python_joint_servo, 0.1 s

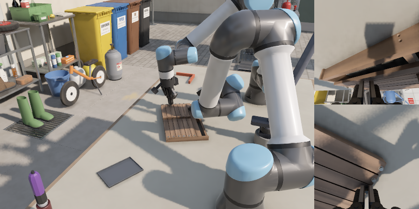R joints 22 20 112 125 97 -31, 490 -140 813, -8 -17 -98, 80 -59 4, 5. L joints 59 35 121 194 121 34, 360 -110 811, 71 -20 -68, 26 97 -1, 8. Camera 72 1046 1454, 34 -82 -47, -93 -38 -2
right.servo_j([0.376, 0.341, 1.961, 2.173, 1.700, -0.546])
right.gripper.move(0.005)
left.servo_j([1.038, 0.614, 2.115, 3.393, 2.108, 0.588])
left.gripper.move(0.008)

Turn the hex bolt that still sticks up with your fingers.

right.servo_j([0.375, 0.344, 1.962, 2.170, 1.705, -0.377])
right.gripper.move(0.000)
left.servo_j([1.032, 0.634, 2.115, 3.386, 2.088, 0.590])
